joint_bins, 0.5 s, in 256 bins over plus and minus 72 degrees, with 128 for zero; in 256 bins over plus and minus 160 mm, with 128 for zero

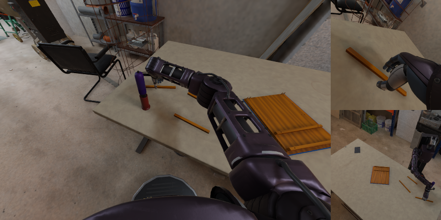R joints 80 8 -85 60 47 -70 65, 661 7 34, 0 0 -100, 99 -13 0, 36, tips 13 15 105, 18 63 106, 3 64 105, -10 64 102, -23 65 92. Torso joints 524. Base. Head -4 53. Camera 126 -7 478, 61 -5 -79, -8 -100 0

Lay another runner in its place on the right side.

127 130 125 132 127 130 131 113 128 128 128 128 128 128 128 128 128 128 128 128 128 128 128 130 128 128 128 128 128
